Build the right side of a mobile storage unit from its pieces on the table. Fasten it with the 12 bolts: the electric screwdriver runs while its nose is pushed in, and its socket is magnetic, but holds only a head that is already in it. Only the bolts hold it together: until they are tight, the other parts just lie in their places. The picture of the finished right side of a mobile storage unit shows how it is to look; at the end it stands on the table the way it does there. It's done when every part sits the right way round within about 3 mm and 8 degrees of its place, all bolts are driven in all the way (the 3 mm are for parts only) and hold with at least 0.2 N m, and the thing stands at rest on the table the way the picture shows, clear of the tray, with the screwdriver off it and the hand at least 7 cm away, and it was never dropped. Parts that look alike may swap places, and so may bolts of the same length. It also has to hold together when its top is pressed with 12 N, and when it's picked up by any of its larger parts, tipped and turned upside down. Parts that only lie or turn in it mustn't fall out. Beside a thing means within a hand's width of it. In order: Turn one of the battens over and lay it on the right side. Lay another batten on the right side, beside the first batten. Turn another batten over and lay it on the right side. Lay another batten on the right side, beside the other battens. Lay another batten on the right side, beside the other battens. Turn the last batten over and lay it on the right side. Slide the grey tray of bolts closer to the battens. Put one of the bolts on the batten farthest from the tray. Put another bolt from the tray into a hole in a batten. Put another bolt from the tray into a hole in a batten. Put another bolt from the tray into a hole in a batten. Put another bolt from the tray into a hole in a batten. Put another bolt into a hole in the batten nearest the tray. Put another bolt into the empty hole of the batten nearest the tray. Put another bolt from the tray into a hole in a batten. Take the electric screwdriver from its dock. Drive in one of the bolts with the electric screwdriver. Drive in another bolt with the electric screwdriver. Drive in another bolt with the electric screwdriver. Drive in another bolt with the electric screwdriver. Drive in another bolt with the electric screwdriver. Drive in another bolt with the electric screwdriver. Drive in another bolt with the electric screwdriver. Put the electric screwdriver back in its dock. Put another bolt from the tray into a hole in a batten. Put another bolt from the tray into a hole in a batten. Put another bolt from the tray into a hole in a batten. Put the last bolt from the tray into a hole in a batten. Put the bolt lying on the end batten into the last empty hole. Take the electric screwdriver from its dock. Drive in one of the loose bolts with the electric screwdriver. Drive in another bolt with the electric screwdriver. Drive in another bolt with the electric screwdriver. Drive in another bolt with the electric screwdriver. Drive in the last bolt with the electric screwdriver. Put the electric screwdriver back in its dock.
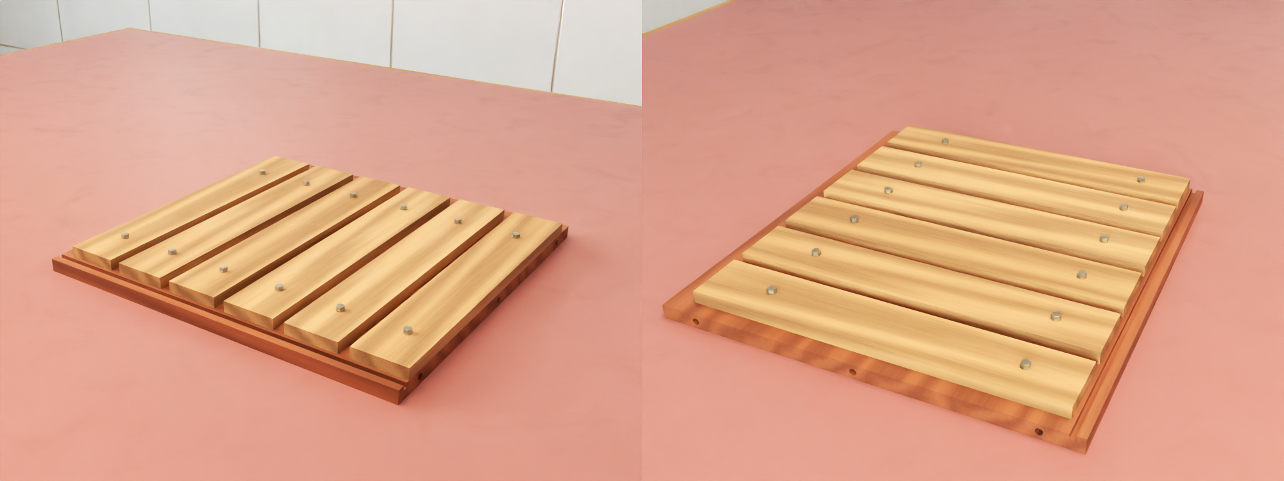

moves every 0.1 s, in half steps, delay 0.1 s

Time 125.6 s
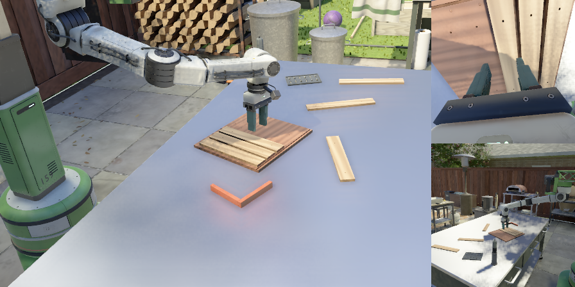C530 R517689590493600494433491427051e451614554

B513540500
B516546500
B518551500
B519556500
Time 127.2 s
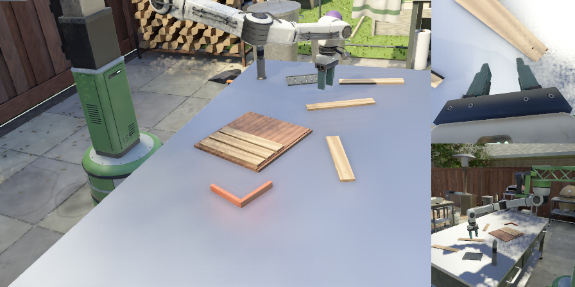C530 R591689663493600494433491427051e525614626

B513537500
B510530500
B507523500
B505515500
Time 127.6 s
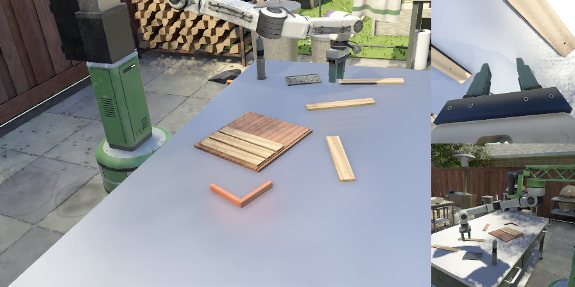C530 R604689675493600494433491427051e538614638

B503507500
hold
hold
hold
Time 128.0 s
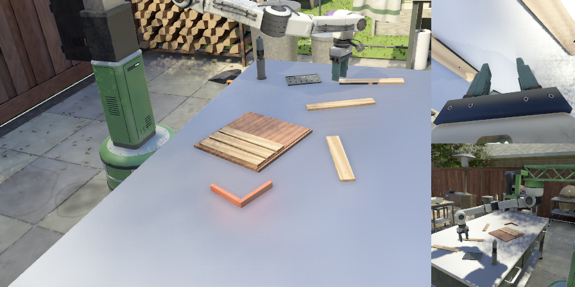C530 R607689678493600494433491427051e541614641

hold
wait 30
R504500500499498498500
R518500504497494495500
R539500510495488489500
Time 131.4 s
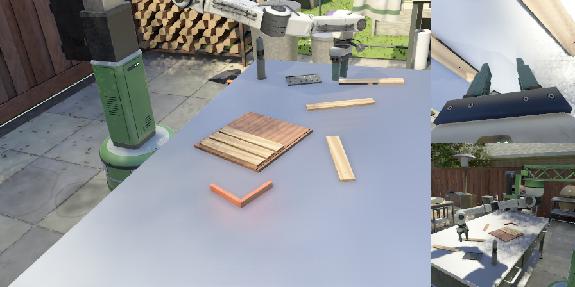C530 R608689678494600493433491426051e541614641

R565498518490478480500
R588496523486472473512
R605496530486468467500
R610496532486464464500
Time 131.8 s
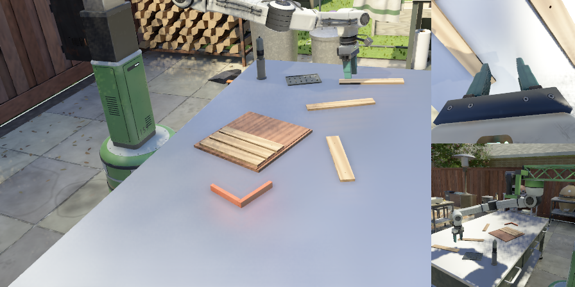C530 R622689682510599486445494417051e545612649

R608496532489464465500
R599496528492468466500
R584496525494472471500
R565496518495476478500
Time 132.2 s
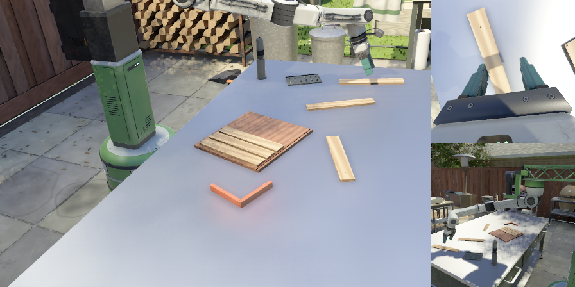C530 R644688688536592485466498406063e551611661

R547498514498484483500
R531500509500490487500
R516504505
R506508504
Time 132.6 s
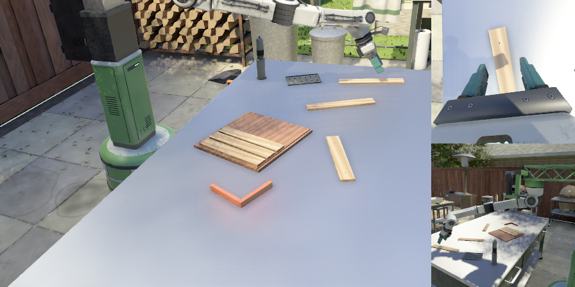C530 R653688690547587488476500403063e552613667

R501506502499498498500
hold
hold
hold
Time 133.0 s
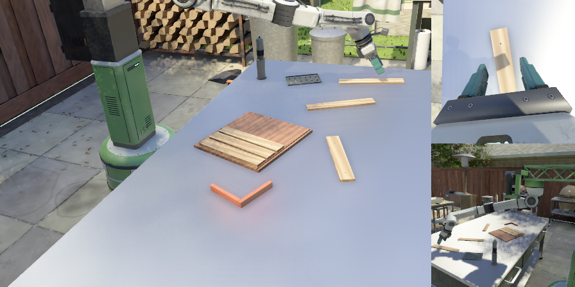C530 R653689691548587488477500403063e552613668

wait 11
R496504502
R485516505
R475530508
R471542508
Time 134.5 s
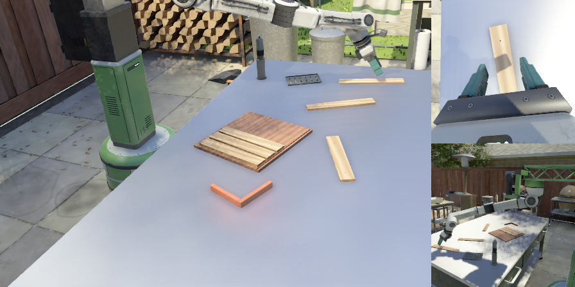C530 R651692691548587488477500403063e551614667

R476544506
R486536503
R496522502
hold
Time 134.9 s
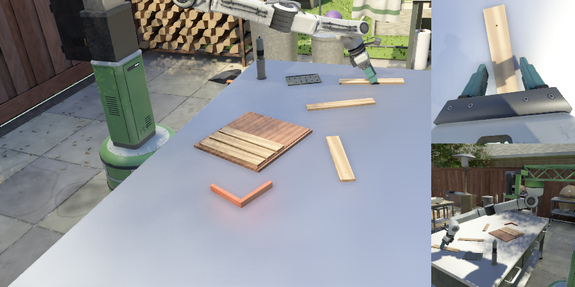C530 R647700693548587488477500403063e550618665

hold
hold
R499500498500500500475
hold
hold
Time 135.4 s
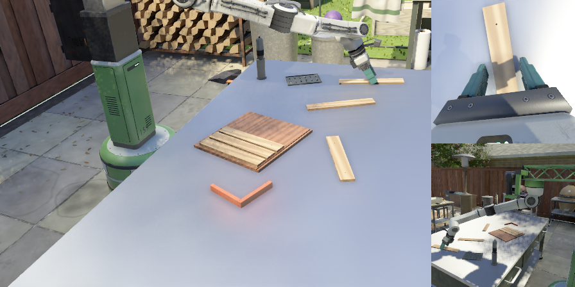C530 R647700692548587488477500403063e550619666

hold
hold
hold
hold
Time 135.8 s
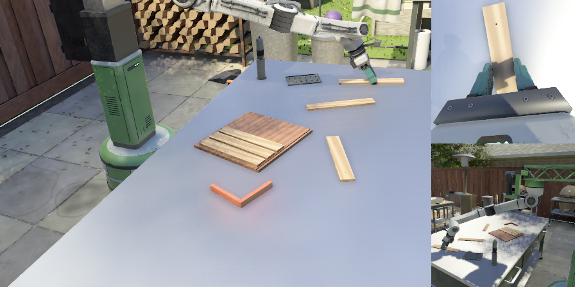C530 R647700692548587488477500403042e550619666

hold
R500498500500500500494
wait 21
R498490501
R498476501
R489460492500502500500
R471452479500504500500
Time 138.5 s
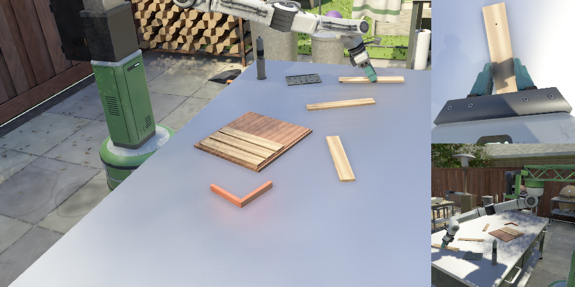C530 R647697692548587488477500403042e550617665

R448456459500506500500
R429466444499508503500
R416478437499510503500
R414486436498510501500
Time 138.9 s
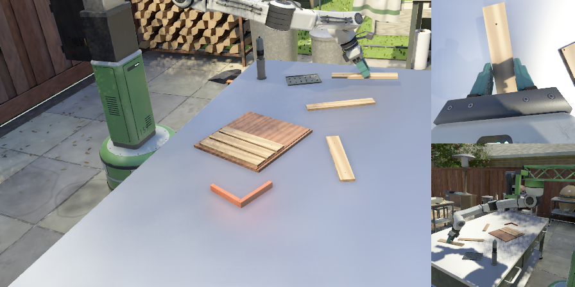C530 R635689683548587486472499404042e545611649

R411492435498510501500
R410494433499510503500
R412496433499510503500
R413500434499510503500
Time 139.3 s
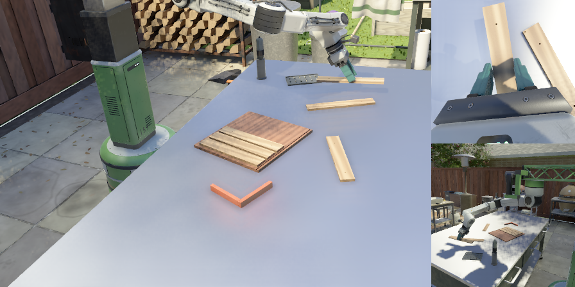C530 R617687670546587482465499406042e534608630

R414500436498512501500
R411502435496512502500
R412500437496510502500
R412500437499510503500
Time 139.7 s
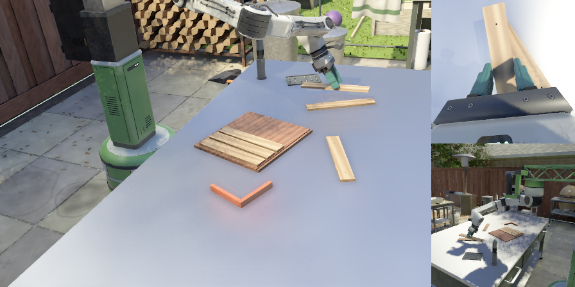C530 R599688656544587477458497409042e521606617

R414500436499510503500
R413500434498510501500
R412500433498510501500e420482458
R412500433498512501500
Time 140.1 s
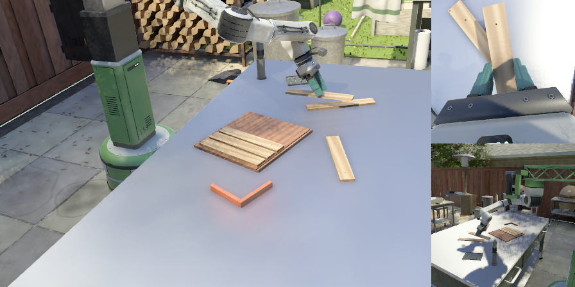C530 R580688643542587473452496412042e505604606

R413500434499512503500
R414500436499510503500
R414502436498510501500e412476477
R414500436498510501500
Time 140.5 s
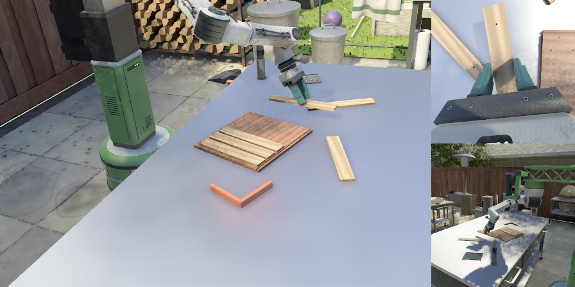C530 R562688629538587469445494417042e486600599

R411500435498510501500
R411502435499510503500
R412502437499512503500e409472497
R411502435498512501500
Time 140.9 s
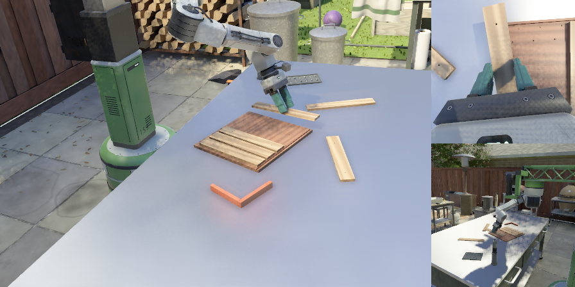C530 R544688616535587466439493421042e466595596

R416504440498510501500
R421510446498508501500e426478508
R435512452498508501500
R449516461498506501500
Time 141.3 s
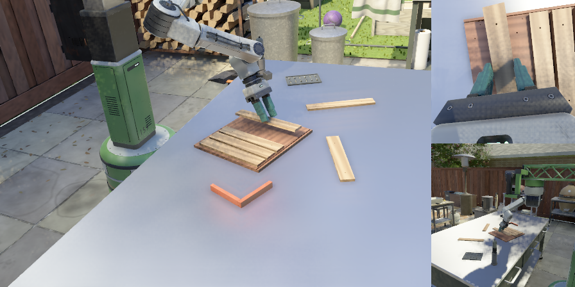C530 R526690603532587462434492425042e449590597

R467518474
R486520489500502500500
R496516497
hold
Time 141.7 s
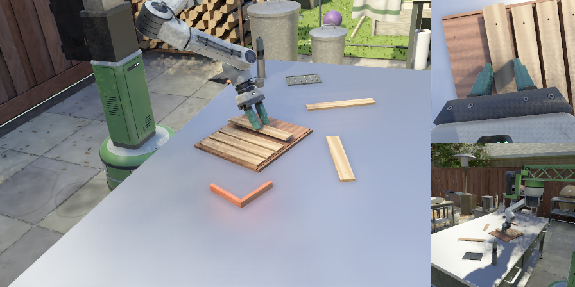C530 R521694599531587461432492427042e442591598

hold
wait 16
R500500500
R498508496
R497514495498500501500
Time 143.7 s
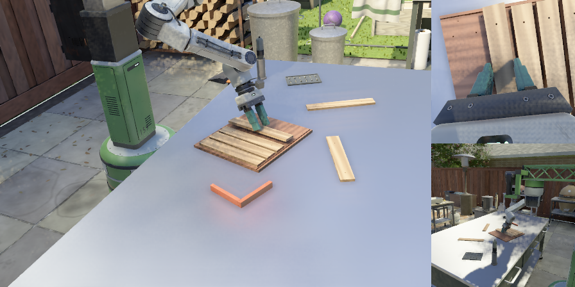C530 R521694599531587461432492427042e442592598

R497514495
R498510496
R497506499
hold
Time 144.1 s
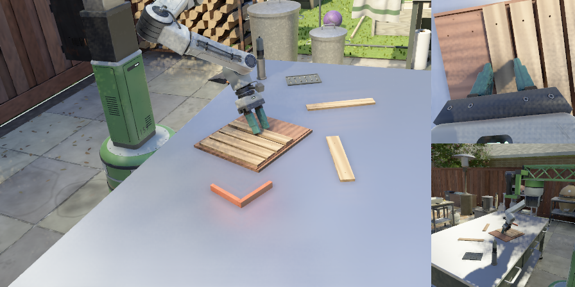C530 R520697598531586460432491427042e442594599

hold
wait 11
R500500500500500500514
R500500500500500500509
hold
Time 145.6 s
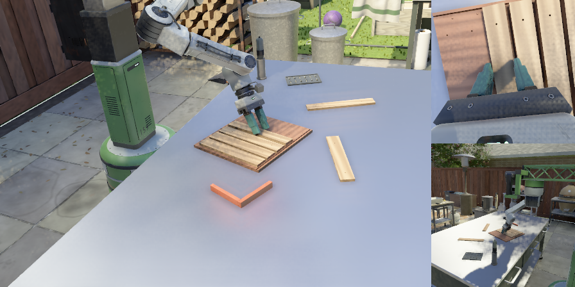C530 R520697598531586460432491427042e441594599

hold
R500498500
R500490500e505486497
R501484502
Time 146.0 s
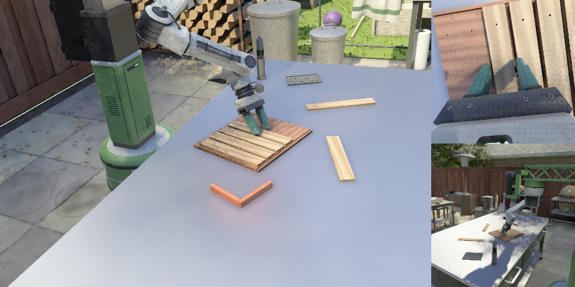C530 R520697598531586460432491427051e441594599

R501488502
hold
hold
hold
hold
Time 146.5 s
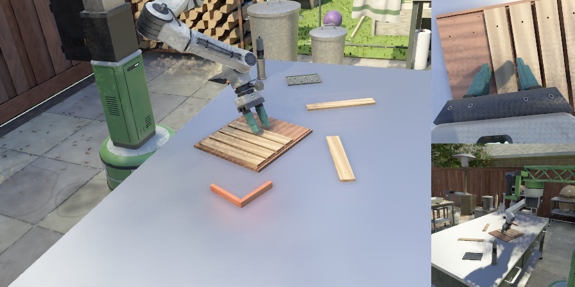C530 R520696598531586460432491427051e442592598

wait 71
R500496500
R500482500
R505468497500502500500
R523462488500510500500
R545462477502518499512e543482492
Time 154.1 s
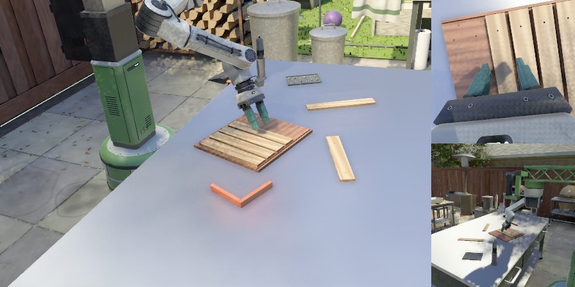C530 R521691597530586460431491428051e442589598

R570468465504528498500
R583478456503536496500
R591488454503540496500
R593494453501542497500e596530494
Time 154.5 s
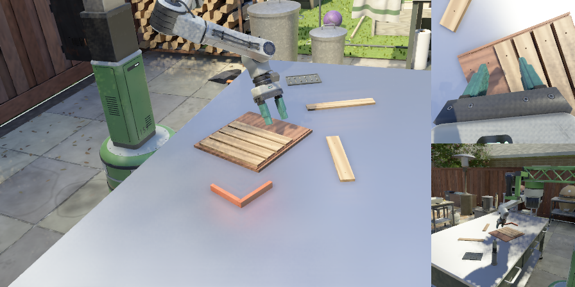C530 R536685590523587456417494445062e453589596

R591498454501540497500
R591500454500540496500
R589502455500540496500
R591498454500540496500
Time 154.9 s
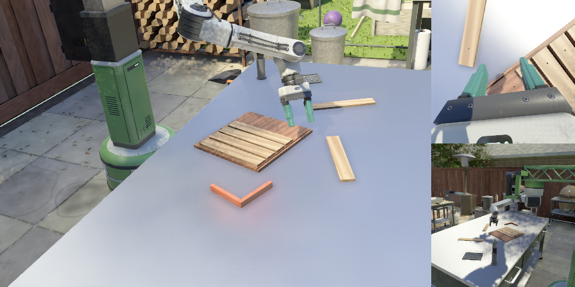C530 R555685580511587452404496472063e473596596

R585498455500536496500
R576498459500532496500
R562498468498526496500
R550498475498522496500
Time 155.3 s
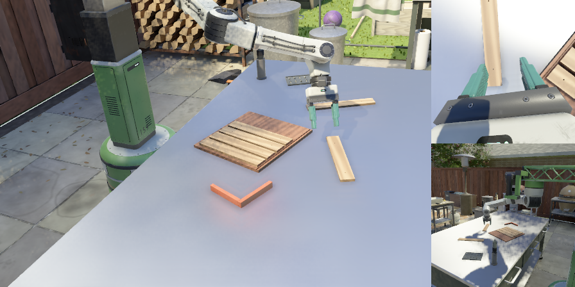C530 R572685571500587451400499497063e493602601

R536498482498514496500
R521498487499510498500
R511500495
hold
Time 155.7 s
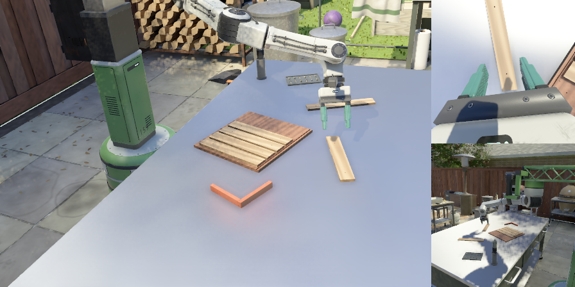C530 R579685568496587451400500508063e504604606

hold
hold
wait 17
R498498501
R500498509
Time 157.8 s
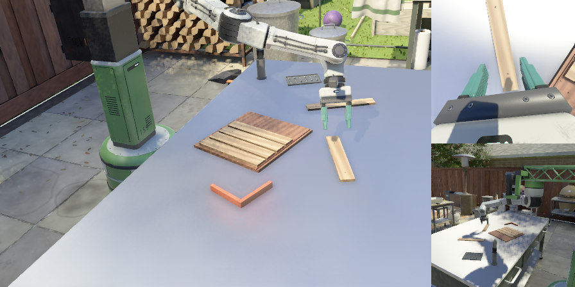C530 R579685568496587451400500507063e504605606

R500498522
R503498537
R503498541
R503500537
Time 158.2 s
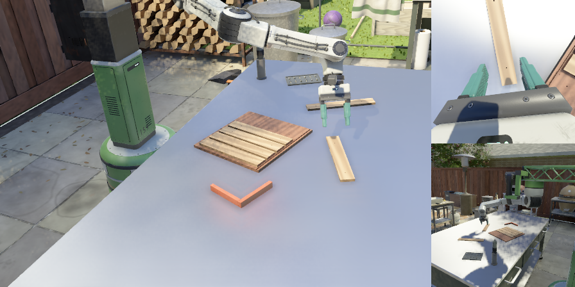C530 R579685573497587451400500507063e504604606

R502500526
R502500513
R500500504
hold
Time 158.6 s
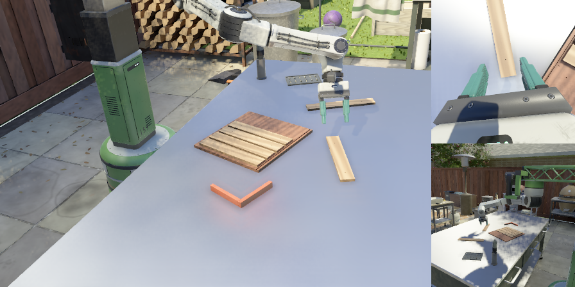C530 R580685578497587451400500507063e505604606

hold
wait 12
R500504491
R498512479500498500500
R494524462
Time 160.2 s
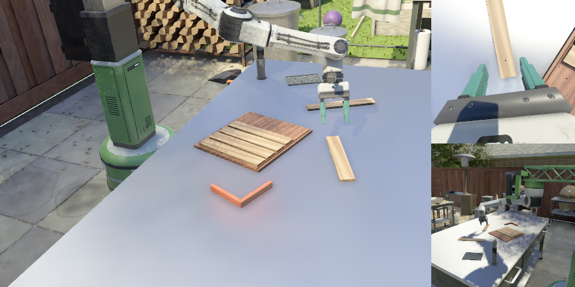C530 R580686576496587451400500507063e505604606

R493534452500498500500
R495538446
R494538449500498500500
R496536462
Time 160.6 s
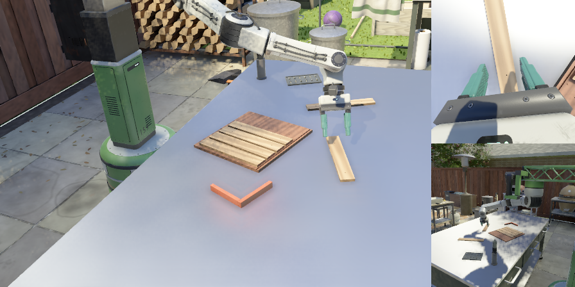C530 R578693566497587451400500506063e505608607

R497532477
R499526489499498498500
R500518496
R500510500
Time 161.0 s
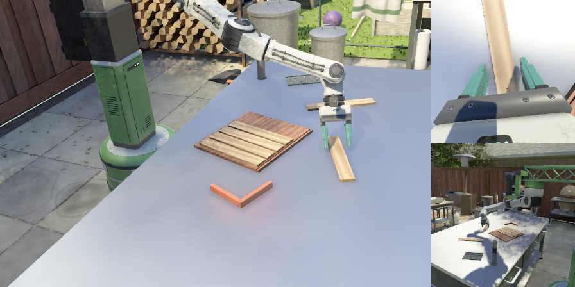C530 R578699562498587451400500505063e507613609

hold
hold
R500500500500500500475
hold
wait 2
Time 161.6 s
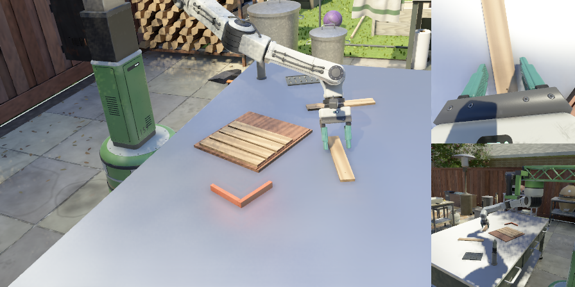C530 R578701562498587451400500505063e507614610

hold
hold
R500498500
hold
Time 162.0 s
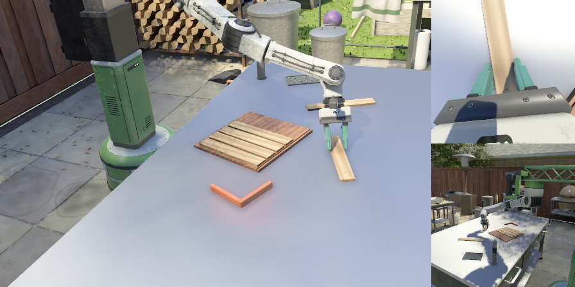C530 R578700562498587451400500505042e507614610

R500498500500500500494
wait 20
R498498501
R498486501
R498470501
R488456511500494500500
R472452525499488503500
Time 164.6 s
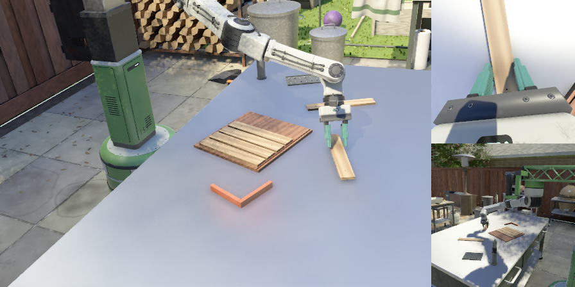C530 R578698562498587451400500505042e506612608

R450458543499480503500
R434470560500474504500
R424482568500468504500
R423488570500468504500
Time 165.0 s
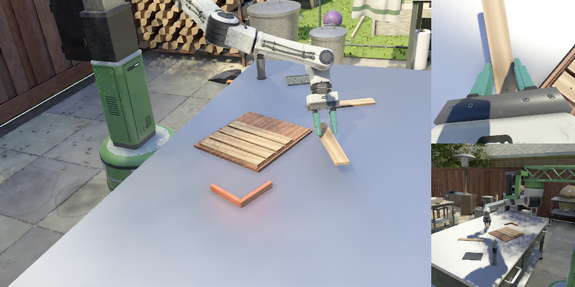C530 R569689570503587450400499491042e492604601

R422494571502468504500
R423498570500468504500e427468485
R424500572500468504500
R425502574500468504500
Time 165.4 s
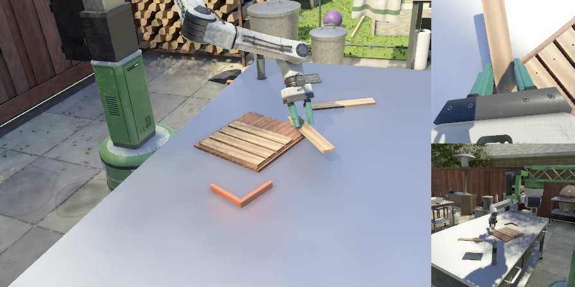C530 R553688584513587452405496468042e475597596

R424500572500466504500
R424500572499466503500
R425500569499468503500e445478501
R428500566497472504500
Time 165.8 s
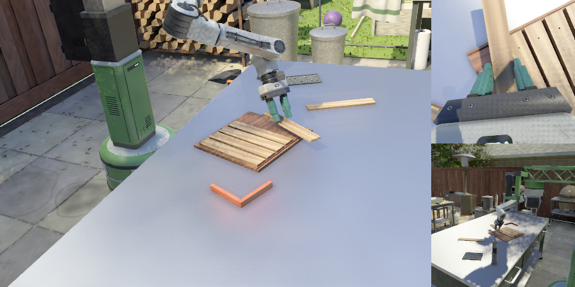C530 R537688599522587455416494446042e461593596

R438500558497474504500
R448500549499478503500
R460502536501484502500e475490504
R471500526500488500500
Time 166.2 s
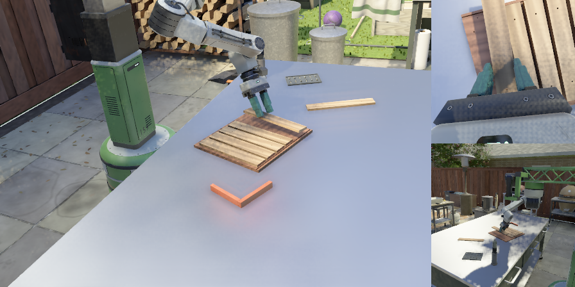C530 R524688612528587459428491431042e452590597

R483502515500492500500
R491502509
R497502504
hold
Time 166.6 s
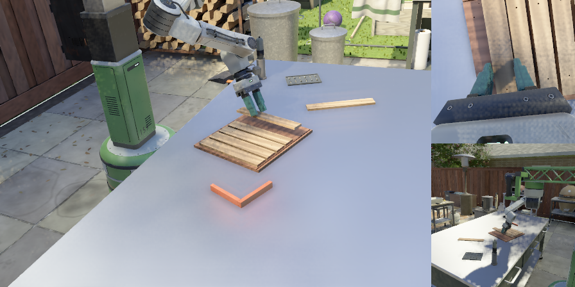C530 R520688616531587461432491427042e449589597

hold
hold
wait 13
R500506500
R500518500498498501500
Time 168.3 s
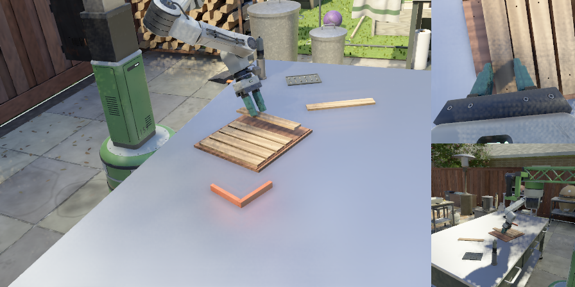C530 R520689616531587461432491427042e449589597

R500526500
R500528500
R500524500
R498520501
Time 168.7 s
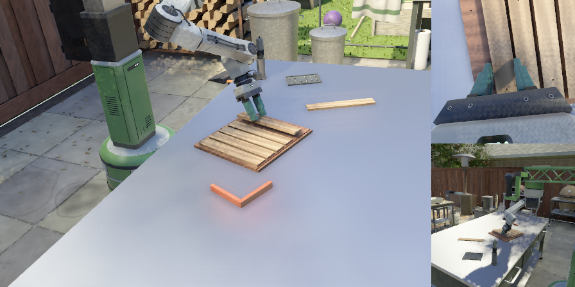C530 R520694616531587461433490427042e449594597

R498516501
R500512500
hold
hold
